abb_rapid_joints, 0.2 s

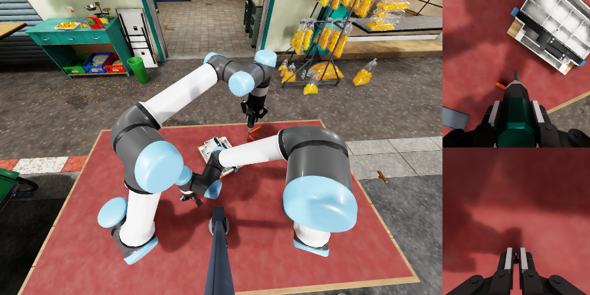R joints 67 24 111 136 90 31, 155 136 33, 0 1 -100, -58 81 1, 6. L joints 47 33 52 83 90 17, 445 -196 318, -2 0 -100, 50 87 -1, 33. Camera -89 -5 852, 56 -4 -83, -6 -100 0
T_ROB_R: MoveAbsJ [66.6,23.9,111.5,135.6,90.2,31.1], vmax, fine, tool0;
T_ROB_R: g_MoveTo 6.2;
T_ROB_L: MoveAbsJ [47.3,32.7,51.6,83.1,89.8,17.5], vmax, fine, tool0;
T_ROB_L: g_MoveTo 33.0;

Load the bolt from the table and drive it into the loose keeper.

T_ROB_R: MoveAbsJ [65.6,22.9,113.0,135.6,90.4,38.6], vmax, fine, tool0;
T_ROB_R: g_MoveTo 7.0;
T_ROB_L: MoveAbsJ [47.3,32.7,51.5,82.9,89.9,17.5], vmax, fine, tool0;
T_ROB_L: g_MoveTo 0.0;
